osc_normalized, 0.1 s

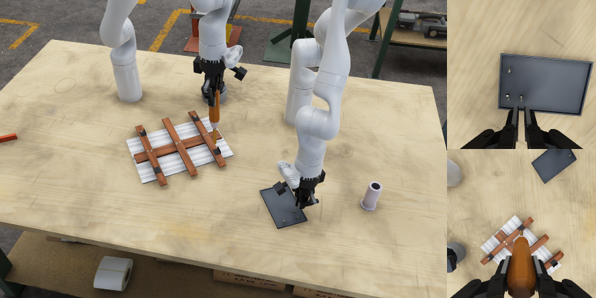R 319 77 263, 0 0 -100, 99 -12 0, 30. L 485 375 49, 0 0 -100, -82 -58 0, 8. Camera 1254 307 1014, -69 -15 -71, -21 98 0

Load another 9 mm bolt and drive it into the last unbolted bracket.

[0.001, -0.001, -0.019, 0.000, 0.000, 0.000, 1.00, 0.000, 0.000, 0.000, 0.000, 0.000, 0.000, 0.79]
